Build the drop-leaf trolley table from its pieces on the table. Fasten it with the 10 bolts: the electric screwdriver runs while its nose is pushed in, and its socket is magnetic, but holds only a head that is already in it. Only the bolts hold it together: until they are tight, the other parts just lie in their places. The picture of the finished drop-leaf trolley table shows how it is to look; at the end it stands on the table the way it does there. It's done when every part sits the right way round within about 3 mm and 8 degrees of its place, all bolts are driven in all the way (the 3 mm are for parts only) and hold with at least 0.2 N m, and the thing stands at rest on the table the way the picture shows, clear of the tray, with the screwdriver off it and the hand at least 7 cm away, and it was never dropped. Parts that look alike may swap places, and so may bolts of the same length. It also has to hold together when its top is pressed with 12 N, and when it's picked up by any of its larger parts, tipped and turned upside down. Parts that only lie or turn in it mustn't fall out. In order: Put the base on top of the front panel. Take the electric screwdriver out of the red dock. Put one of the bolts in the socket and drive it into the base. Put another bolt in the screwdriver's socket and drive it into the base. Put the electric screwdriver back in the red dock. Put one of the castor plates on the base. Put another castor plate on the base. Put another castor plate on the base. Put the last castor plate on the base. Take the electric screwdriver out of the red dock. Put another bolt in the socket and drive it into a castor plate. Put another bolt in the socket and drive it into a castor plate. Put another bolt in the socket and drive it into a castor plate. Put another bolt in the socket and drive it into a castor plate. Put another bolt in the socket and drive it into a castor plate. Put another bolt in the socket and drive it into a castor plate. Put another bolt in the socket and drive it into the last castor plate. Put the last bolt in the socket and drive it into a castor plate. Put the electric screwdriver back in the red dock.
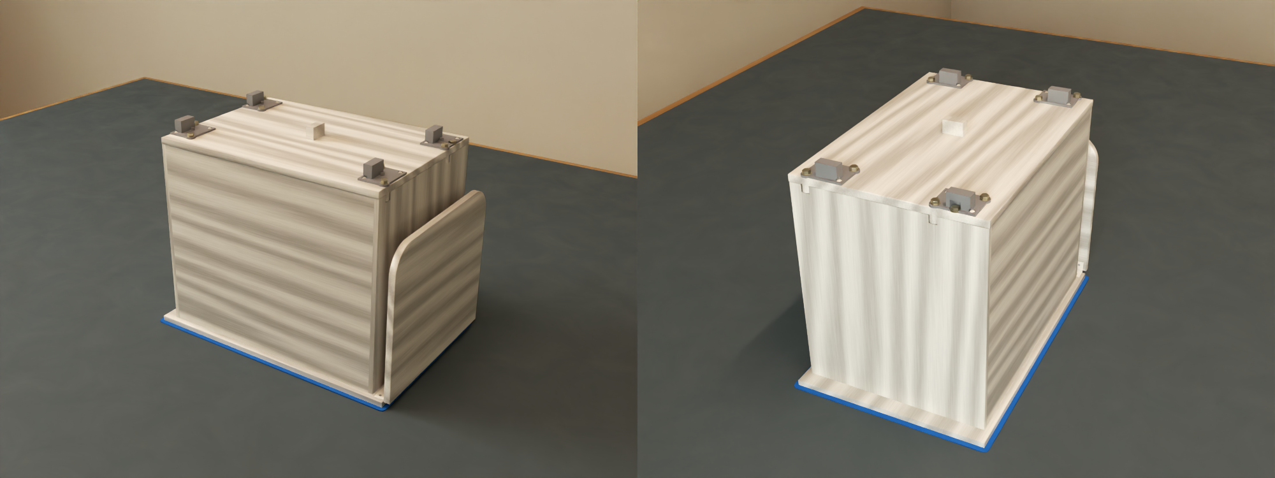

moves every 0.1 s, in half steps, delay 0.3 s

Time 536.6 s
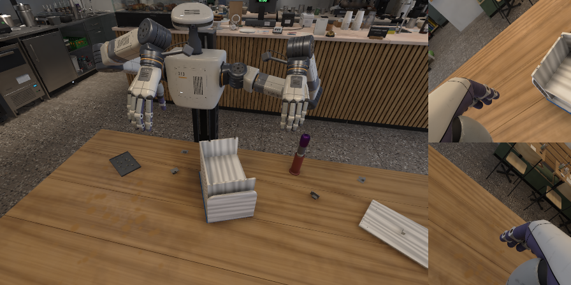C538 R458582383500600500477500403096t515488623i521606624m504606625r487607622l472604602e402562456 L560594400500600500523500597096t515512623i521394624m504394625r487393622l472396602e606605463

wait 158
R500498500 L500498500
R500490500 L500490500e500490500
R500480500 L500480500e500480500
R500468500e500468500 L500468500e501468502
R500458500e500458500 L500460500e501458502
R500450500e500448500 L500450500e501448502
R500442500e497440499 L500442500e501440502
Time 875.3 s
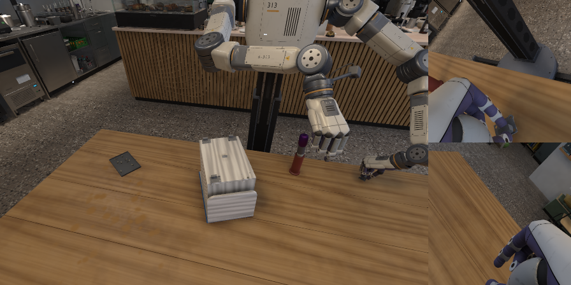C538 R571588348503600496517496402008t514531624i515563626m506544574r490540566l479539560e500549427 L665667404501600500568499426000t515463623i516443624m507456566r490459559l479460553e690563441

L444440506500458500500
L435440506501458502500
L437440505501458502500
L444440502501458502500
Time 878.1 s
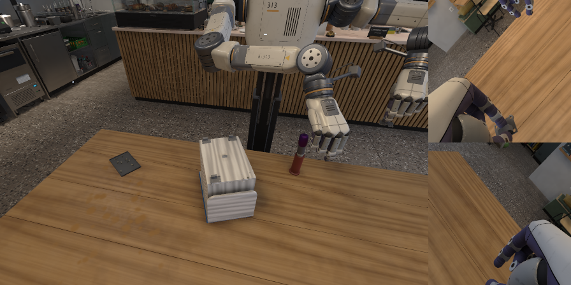C538 R571588348503600496517496402008t514531624i515563626m506544574r490540566l479539560e500549427 L630581380500600500543500590000t515463623i516443624m507456566r490459559l479460553e705532452

L495480483500486500500
L498490490500492500500
hold
hold
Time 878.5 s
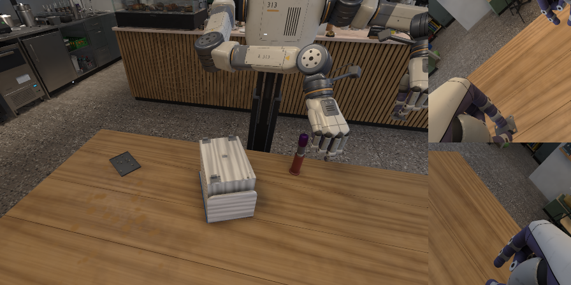C538 R571588348503600496517496402008t514531624i515563626m506544574r490540566l479539560e500549427 L628573374500600500524500597000t515463623i516443624m507456566r490459559l479460553e702534445

hold
hold
B500496500
B500486500
B500472500
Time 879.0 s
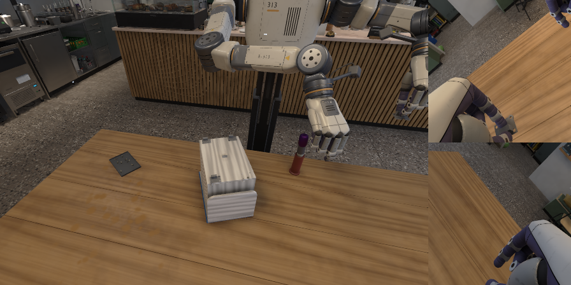C538 R571588348503600496517496402008t514531624i515563626m506544574r490540566l479539560e500549427 L628572373500600500522500598000t515463623i516443624m507456566r490459559l479460553e701534444

L490496502499500498500 B500459500
B499449500
B499443500
B499440500
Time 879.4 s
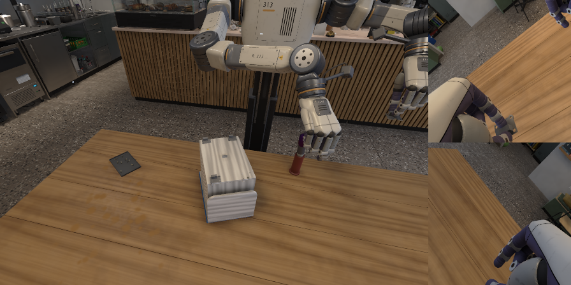C538 R561588350503600496517496402008t514531624i515563626m506544574r490540566l479539560e490549430 L619572375499600501522500598000t515463623i516443624m507456566r490459559l479460553e691534447

B499442500
L506502499 B499446501
B499453501
B500464500
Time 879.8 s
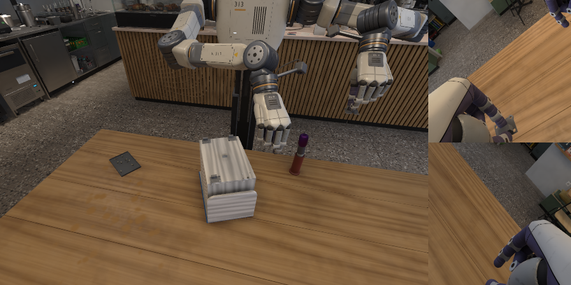C538 R534588357504600496517496402008t514531624i515563626m506544574r490540566l479539560e465549436 L592572381500600500522500598000t515463623i516443624m507456566r490459559l479460553e665534453

B500476499
B500490500
hold
hold
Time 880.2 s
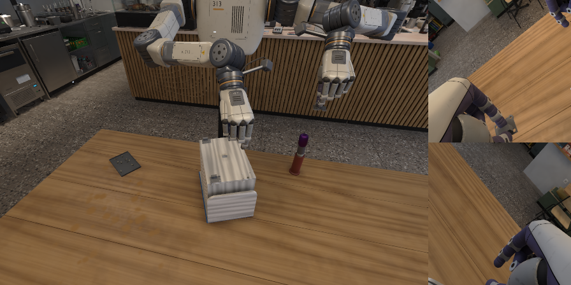C538 R517588361504600496517495402008t514531624i515563626m506544574r490540566l479539560e448549439 L575571385501600500522500598000t515463623i516443624m507456566r490459559l479460553e649534457

hold
hold
hold
hold
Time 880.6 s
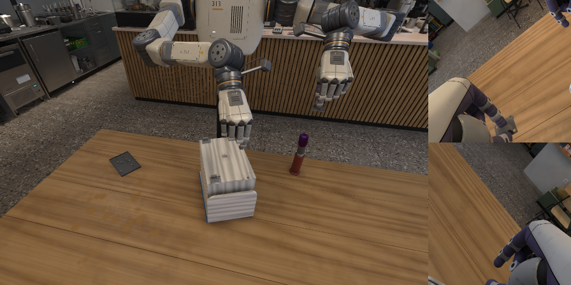C538 R520588360503600496517496402008t514531624i515563626m506544574r490540566l479539560e448549439 L577572385500600500522500598000t515463623i516443624m507456566r490459559l479460553e649534457

hold
Lt501498499
hold
Lt501498500
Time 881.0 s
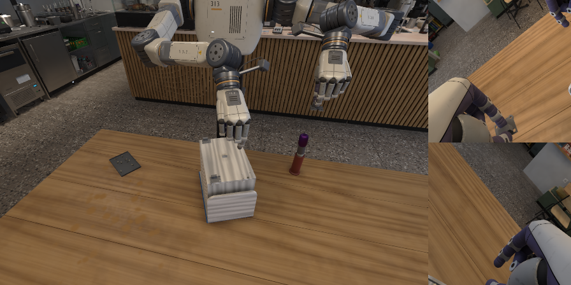C538 R518588360504600496517496402008t514531624i515563626m506544574r490540566l479539560e448549439 L576572385500600500522500598000t515463623i516443624m507456566r490459559l479460553e649534457

hold
hold
R492496501 Lt500497499
R483488505
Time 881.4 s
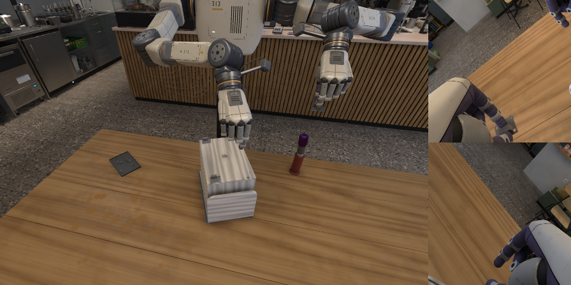C538 R518588360503600496517496402008t514531624i515563626m506544574r490540566l479539560e448549439 L576572385500600500522500598000t516463624i516443624m507456566r490459559l479460553e649534457

R468480507
R458476509
R450470510 L488502497
R444466511 L475504491500496500500
